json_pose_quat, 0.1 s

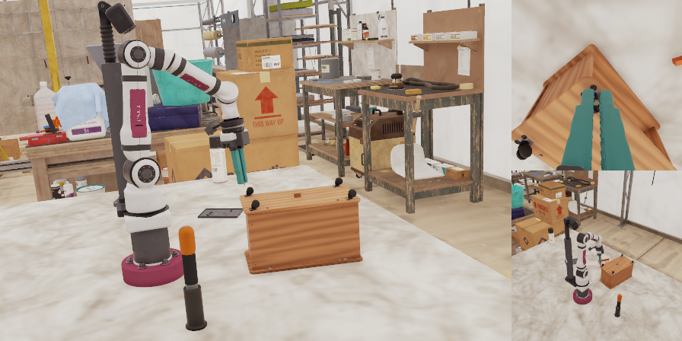R 278 46 220, 7 -9 -99, 79 61 0, 6. Camera -60 -1504 608, 23 95 -22, 96 -25 -8
{"arm": {"position": [0.278, 0.046, 0.220], "rotation": [0.053, 0.442, 0.895, -0.025], "gripper": 0.006}}

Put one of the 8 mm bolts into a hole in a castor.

{"arm": {"position": [0.278, 0.043, 0.214], "rotation": [0.056, 0.441, 0.895, -0.026], "gripper": 0.001}}
